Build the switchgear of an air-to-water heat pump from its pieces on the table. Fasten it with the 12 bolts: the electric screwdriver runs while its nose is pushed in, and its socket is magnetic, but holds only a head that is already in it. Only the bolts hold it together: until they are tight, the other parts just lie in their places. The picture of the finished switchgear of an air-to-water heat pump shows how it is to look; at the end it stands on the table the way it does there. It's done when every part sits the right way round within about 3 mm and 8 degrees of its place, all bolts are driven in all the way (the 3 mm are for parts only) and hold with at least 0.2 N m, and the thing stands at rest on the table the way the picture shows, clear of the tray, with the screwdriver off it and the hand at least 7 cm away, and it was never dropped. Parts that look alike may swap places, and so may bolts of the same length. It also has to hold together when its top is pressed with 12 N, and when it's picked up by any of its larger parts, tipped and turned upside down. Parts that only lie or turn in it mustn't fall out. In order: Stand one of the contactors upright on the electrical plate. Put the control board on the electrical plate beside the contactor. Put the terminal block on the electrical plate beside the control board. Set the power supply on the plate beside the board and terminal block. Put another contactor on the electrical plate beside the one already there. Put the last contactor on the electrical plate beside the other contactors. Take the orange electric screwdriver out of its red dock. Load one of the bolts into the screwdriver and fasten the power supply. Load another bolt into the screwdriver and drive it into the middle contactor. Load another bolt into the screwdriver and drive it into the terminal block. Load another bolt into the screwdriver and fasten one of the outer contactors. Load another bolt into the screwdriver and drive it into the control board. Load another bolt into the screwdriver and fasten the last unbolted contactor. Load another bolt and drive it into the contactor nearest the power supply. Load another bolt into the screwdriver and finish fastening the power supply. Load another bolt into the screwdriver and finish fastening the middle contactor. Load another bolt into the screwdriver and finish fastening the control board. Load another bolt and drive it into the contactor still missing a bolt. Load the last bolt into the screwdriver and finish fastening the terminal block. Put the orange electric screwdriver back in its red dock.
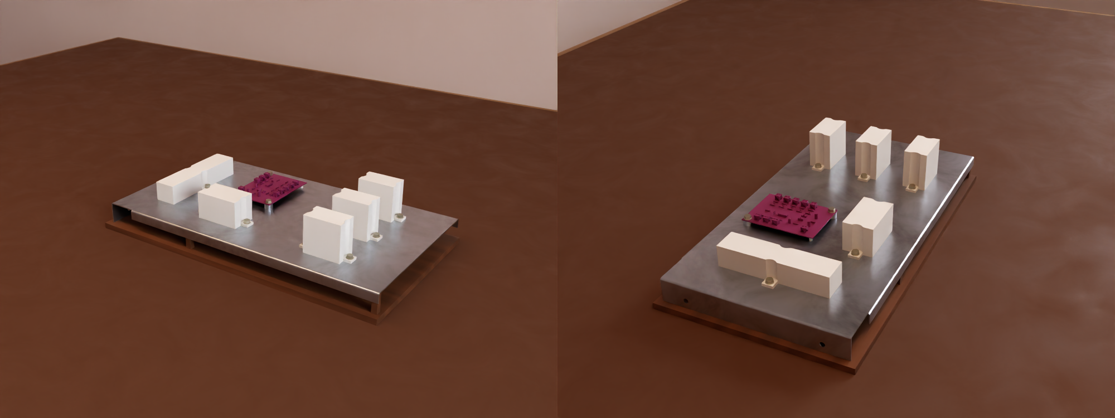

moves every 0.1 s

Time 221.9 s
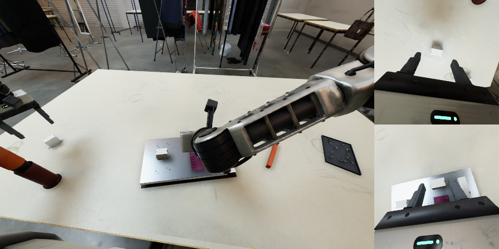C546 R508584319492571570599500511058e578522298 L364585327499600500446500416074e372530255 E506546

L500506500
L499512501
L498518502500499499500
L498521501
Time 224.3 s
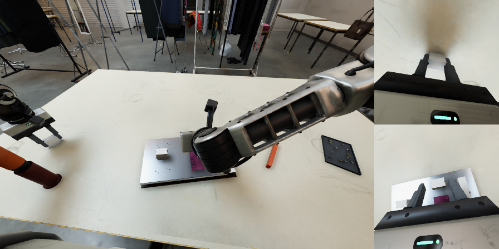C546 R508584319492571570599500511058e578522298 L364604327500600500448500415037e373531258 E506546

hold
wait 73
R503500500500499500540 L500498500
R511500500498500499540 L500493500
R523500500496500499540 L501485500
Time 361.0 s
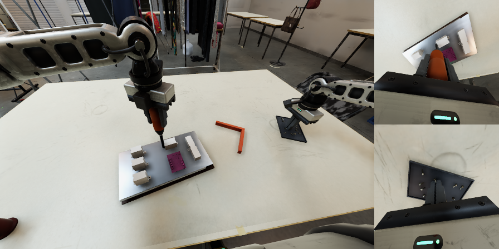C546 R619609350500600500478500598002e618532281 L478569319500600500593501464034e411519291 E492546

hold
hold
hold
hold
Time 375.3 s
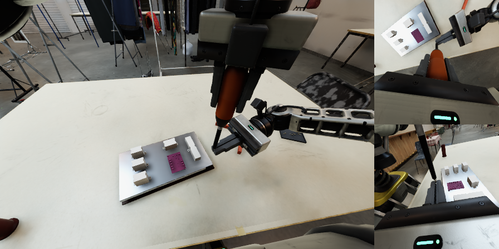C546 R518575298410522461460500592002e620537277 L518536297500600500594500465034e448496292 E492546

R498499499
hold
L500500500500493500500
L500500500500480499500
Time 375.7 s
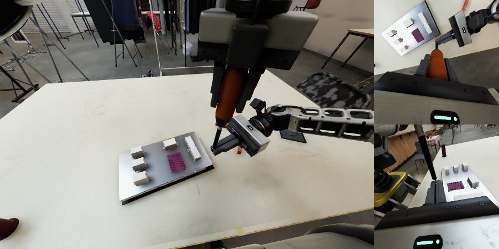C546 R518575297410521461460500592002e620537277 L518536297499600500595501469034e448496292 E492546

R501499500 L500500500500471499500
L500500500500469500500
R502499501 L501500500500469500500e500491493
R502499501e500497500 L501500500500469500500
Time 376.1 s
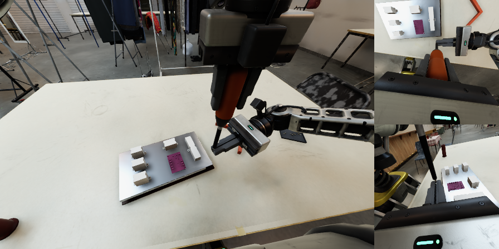C546 R518575298410521461460500592002e620537277 L518536297500600500599500514034e448493290 E492546

R501498500 L500499500500469500500
L500500499500468500500
R500500500499500501500 L500501500500468500500
L500500501500469500500
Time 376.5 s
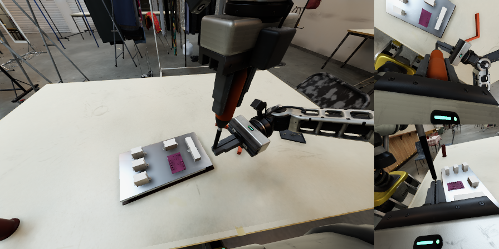C546 R518575298410521461460500592002e620537277 L519537297500600501581500558034e447489288 E492546

R499498500 L500500501500469500500
L500500500500469500500e502493491
Re501499500 L500500500500469500500
L501499500501469500500
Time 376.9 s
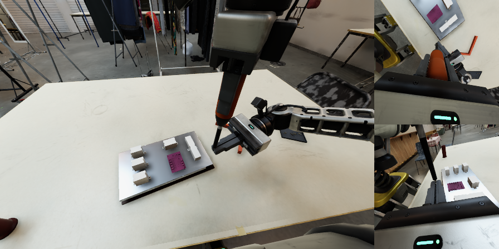C546 R518574298410520461460500592001e620536277 L519536298500600500546500589034e448485284 E492546

L500499500500475500500
R500501499 L500500500500488500500
hold
hold
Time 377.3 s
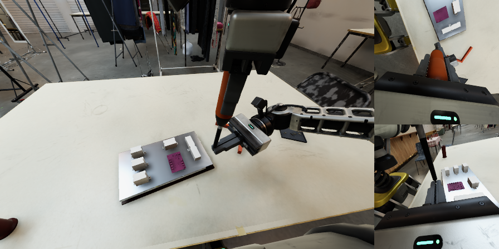C546 R518574298410520461460500592002e620536277 L519536298500600500525500597034e448483283 E492546

hold
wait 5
R501501499500500499514
R501501499500500499506 L500499500501500500500
hold
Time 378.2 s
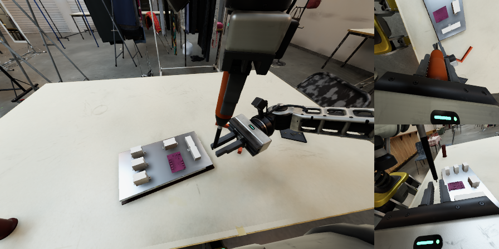C546 R518574297410521461460500592005e620536277 L519536298500600501525500597034e448483283 E492546

hold
hold
R500502500
R500504501
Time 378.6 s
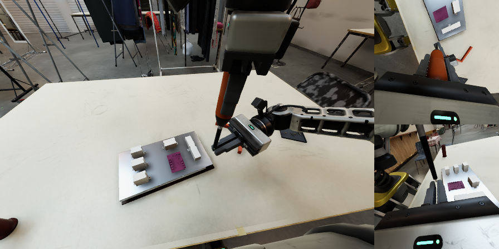C546 R518575297410521461460500592005e620536277 L519536298500600501525499597034e448483283 E492546

R499507500
R499508499
R500508500
R500507501
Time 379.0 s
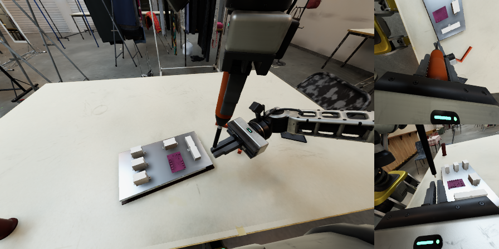C546 R518578297410521461460500592005e619537278 L519536298500600501525499597034e448483283 E492546

hold
hold
hold
hold
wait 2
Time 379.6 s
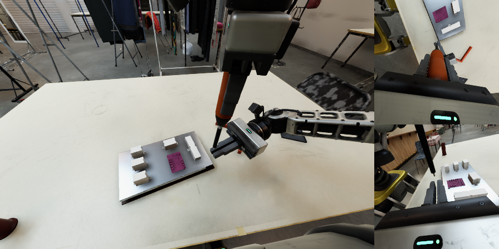C546 R518578298410521461460500592005e619537278 L519536298500600501525499597034e448483283 E492546

hold
hold
hold
hold
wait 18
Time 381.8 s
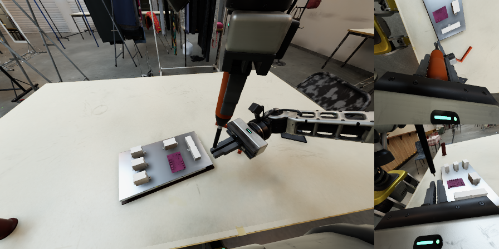C546 R518578298410521461460500592005e619537278 L519536298500600501525499597034e448483283 E492546

hold
hold
hold
hold
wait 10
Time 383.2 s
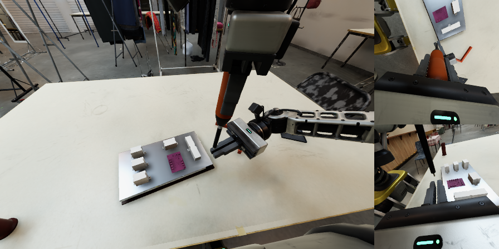C546 R518578298410521461460500592005e619537278 L519536298500600501525499597034e448483283 E492546

hold
hold
hold
hold
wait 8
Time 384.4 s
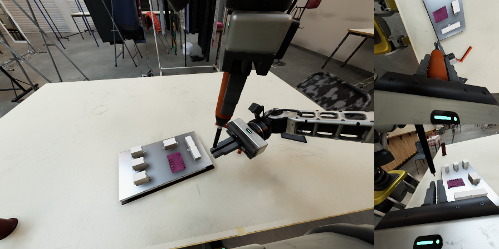C546 R518578298410521461460500592005e619537278 L519536298500600501525499597034e448483283 E492546

hold
hold
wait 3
R505500501 L495501501
R512501504500500500506 L488503501500502500500
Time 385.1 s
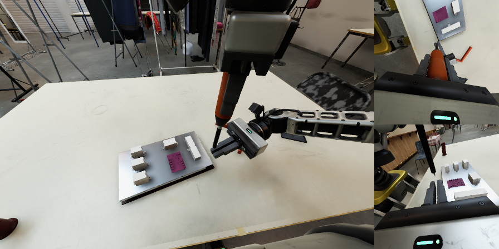C546 R519578298410521461460500592005e619537278 L518536298500600501525499597034e447483283 E492546

R521503510500501498500 L476506502500503500500
R531505516499501494500 L464509502500504500500
R538507521497502488500 L456511503499505500500
R542509525495504482500 L452512503499505501500e455508496
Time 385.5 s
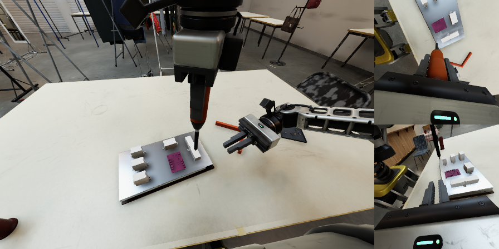C546 R532581304412529462462506593011e622535274 L504540299500600501531499595034e433486284 E492546

R544510527494506479500 L451513503500505501500
R544511528493507477500 L452514502500506500500
R544512529494508476500 L452513503500506500500
R545512529495509476500e498492504 L452512504500505501500e459514485
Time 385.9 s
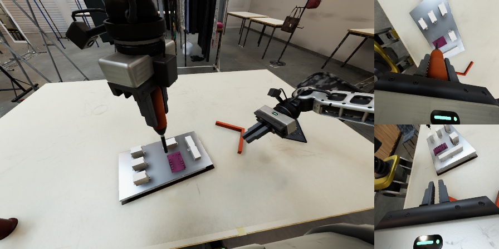C546 R551585316422553467477525594011e623533272 L482547300500600501539499592034e412492280 E492546

R546511529496510477500 L457513503500504501500
R546510529496510477500 L465516502500504500500
R547511529497511477500 L477516502499503500500
R547511529498513477500 L488513501
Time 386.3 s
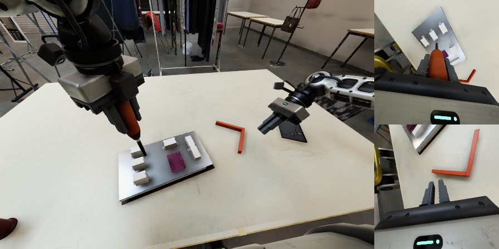C546 R572589329440575474503534594011e622530275 L467553301500600501544499590034e400498275 E492546

R547510529499514478500 L496508500
R547510529500514478500e493493512 L499503500
R547510529501514478500
R548509530502515479500
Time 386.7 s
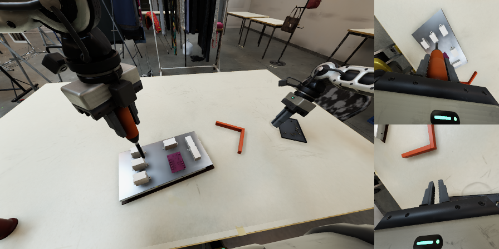C546 R592594341462591484533529590011e619528280 L466556301500600500545500590034e398500275 E492546

R548509530503516480500
R548509528504516480500
R545510526505515481500 L500499500
R540510524505513483500
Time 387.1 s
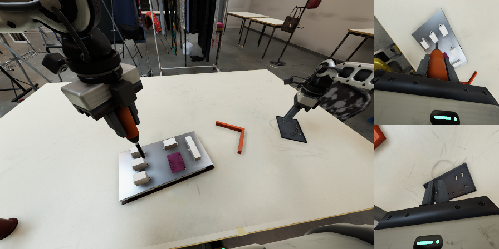C546 R613598353487599495560512580011e615528286 L466556301500600500545500590034e398500275 E492546

R529512519504510488500
R518514512503506492500
R508512506502503496500
R502508502
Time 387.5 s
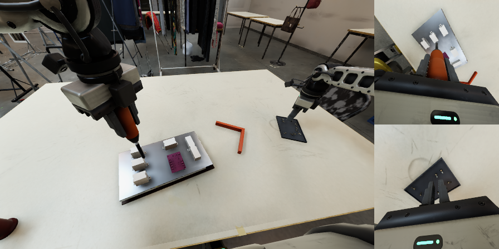C546 R622603359499600500568501573011e612530290 L466556301500600500545500590034e398500275 E492546

hold
hold
R500500500
hold
hold
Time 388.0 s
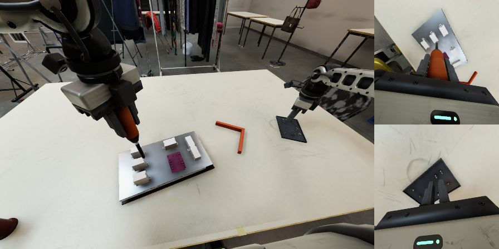C546 R622604359500600500569500573011e612530290 L466556301500600500544500590034e398500275 E492546

hold
hold
hold
hold
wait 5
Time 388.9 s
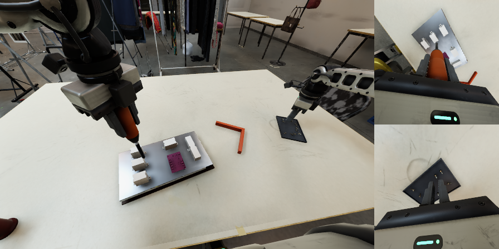C546 R622604359500600500569500573011e612530290 L466556301500600500545500590034e398500275 E492546

hold
hold
hold
hold
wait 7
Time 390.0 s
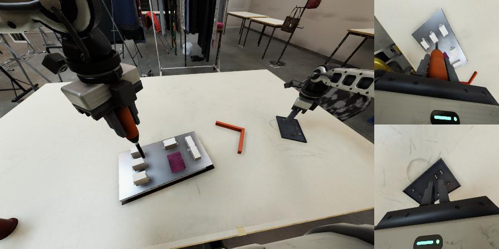C546 R622604359500600500569500573011e612530290 L466556301500600500545500590034e398500275 E492546

hold
hold
hold
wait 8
L500501500
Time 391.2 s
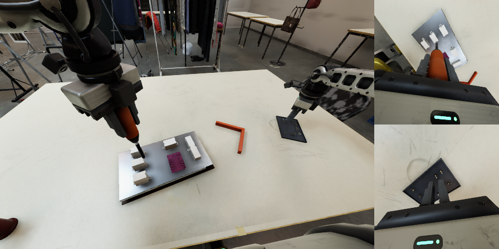C546 R622604359500600500569500573011e612530290 L466556302500600500545500590034e398500275 E492546

L500503500
L499508500
L499514500
L500516500e500504502
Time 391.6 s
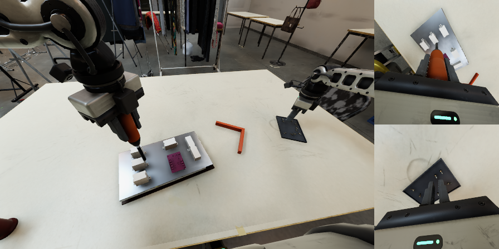C546 R622604359500600500569500573011e612530290 L465561302500600500544500590034e398501276 E492546

Re499496501 L500514500
L500510500
L500506500
R500501500 L500504500
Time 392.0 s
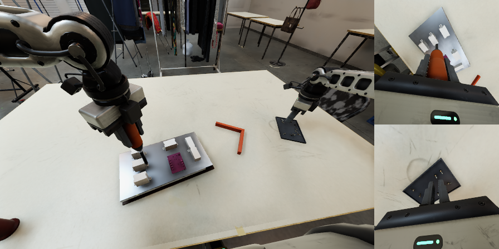C546 R622605359500600500569500573011e611530290 L465567302500600500545500590034e398503277 E492546

L501502500
L500502500
L500502500
L500501500
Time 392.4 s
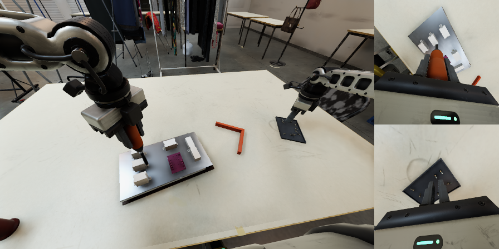C546 R622605359500600500569500573011e611530290 L465568302500600500545500590034e398504277 E492546

L500500500
hold
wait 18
R500501500 L500500500
R500502500 L500503500
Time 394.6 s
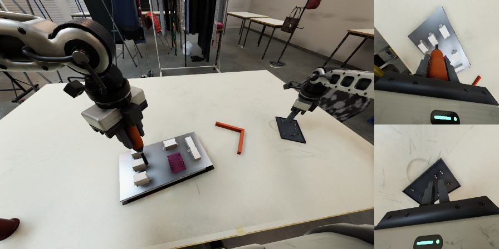C546 R622605359500600500569500573011e611530290 L465568302500600500545500590034e398504277 E492546

R500504501500499500500 L500505500
R500507501 L500506500
R500509501500499499500 L500507500
R500508501500499499500 L500506499
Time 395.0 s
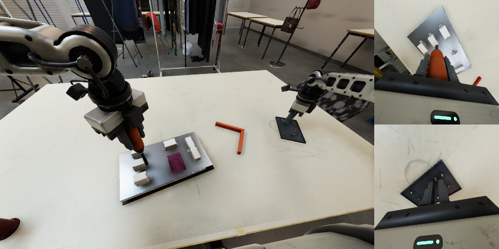C546 R622608359500600500567500574011e611532291 L465570302500600500545500590034e398505278 E492546

R501506500
R500506500
R499505501 L500505500
R500504501 L501505500
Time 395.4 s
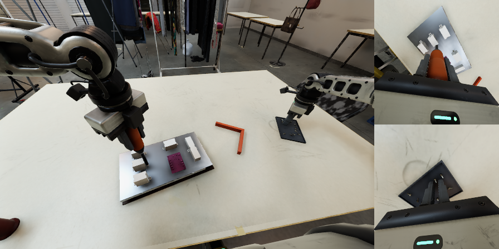C546 R622611359500600500567500574011e610533292 L465570302500600500545500590034e398505278 E492546

R500502500
R500501500
L500505500
hold
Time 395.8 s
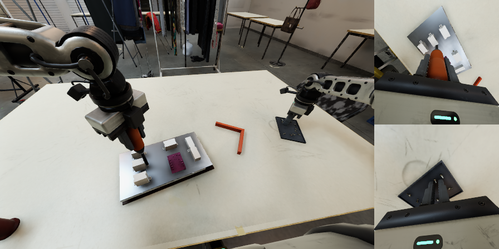C546 R622611359500600500567500574011e610533292 L466570302499600500545500590034e398505278 E492546

R500501500500500500489 L500505500
hold
L500505499
hold
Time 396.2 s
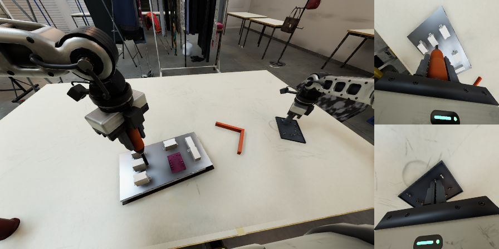C546 R622611359500600500567500574002e610533292 L465570302500600501545500590034e398505278 E492546

hold
L500506500
hold
hold
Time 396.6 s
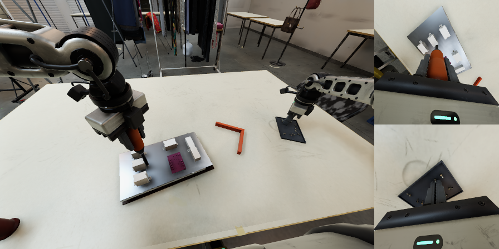C546 R622611359500600500567500574002e610533292 L465571302500600501545500590034e398505278 E492546

hold
hold
hold
hold
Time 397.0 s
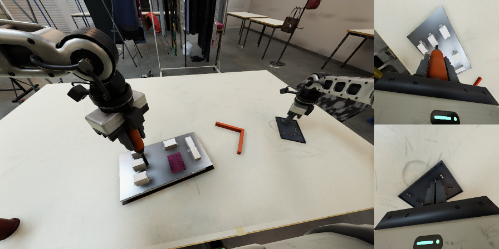C546 R622611359500600500567500574002e610533292 L465571302500600501545500590034e398505278 E492546

hold
hold
hold
hold
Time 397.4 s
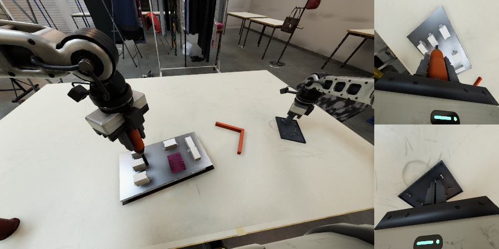C546 R622611359500600500567500574002e610533292 L465571302500600501545500590034e398505278 E492546

hold
L500504499500501500500
hold
hold
